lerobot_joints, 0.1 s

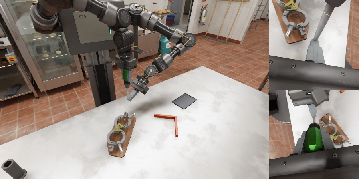R joints 117 -15 -114 102 -54 19 -87, 399 79 244, 0 1 -100, 91 41 1, 32. L joints 56 50 -105 123 -5 -19 -126, 394 93 88, 28 -76 -58, -94 -34 0, 0. Torso joints 769. Base. Camera 1018 -119 642, -75 29 -59, 38 93 -2
{"right_j1.pos": 116.7, "right_j2.pos": -14.8, "right_j3.pos": -114.3, "right_j4.pos": 102.0, "right_j5.pos": -53.8, "right_j6.pos": 18.7, "right_j7.pos": -86.7, "right_grip.pos": 30, "left_j1.pos": 56.3, "left_j2.pos": 49.8, "left_j3.pos": -105.4, "left_j4.pos": 122.5, "left_j5.pos": -4.6, "left_j6.pos": -19.5, "left_j7.pos": -125.7, "left_grip.pos": 0, "t1.pos": 768.8, "forward.pos": 0.0, "left.pos": 0.0, "turn_left.pos": 0.0}

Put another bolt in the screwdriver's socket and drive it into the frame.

{"right_j1.pos": 116.8, "right_j2.pos": -14.7, "right_j3.pos": -114.2, "right_j4.pos": 102.0, "right_j5.pos": -53.9, "right_j6.pos": 18.9, "right_j7.pos": -86.6, "right_grip.pos": 1, "left_j1.pos": 56.2, "left_j2.pos": 49.7, "left_j3.pos": -105.4, "left_j4.pos": 122.3, "left_j5.pos": -4.6, "left_j6.pos": -19.3, "left_j7.pos": -125.7, "left_grip.pos": 11, "t1.pos": 768.9, "forward.pos": -0.1, "left.pos": 0.1, "turn_left.pos": 0.0}
